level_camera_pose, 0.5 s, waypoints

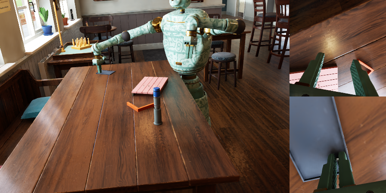R -439 665 2185, -1 100 1, -44 0 -90, 6. L 244 412 1553, -14 98 -16, -50 -21 -84, 47. Base. Camera 683, -2 39 92, 100 6 0
R390666796499600501456500410006 L561603638486598484450479416047 B500500500

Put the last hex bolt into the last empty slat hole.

R390667796499600501456500410000
